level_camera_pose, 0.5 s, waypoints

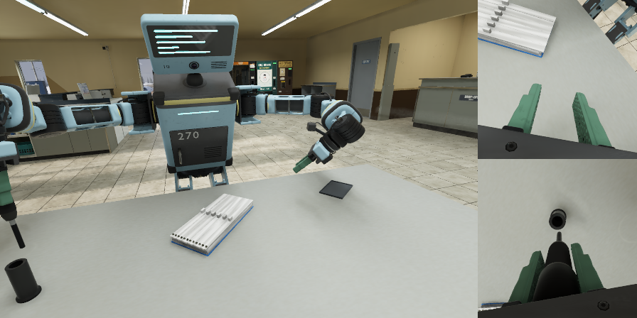R -526 219 448, -3 99 -10, -93 1 36, 34. L 200 306 781, -66 69 28, 41 2 91, 40. Base. Camera 474, -1 32 95, 100 4 0
R369555362497599490407501536034 L550576445434569528541502591040 B500500500

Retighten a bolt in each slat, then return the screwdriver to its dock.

R367558358497599490407501536000
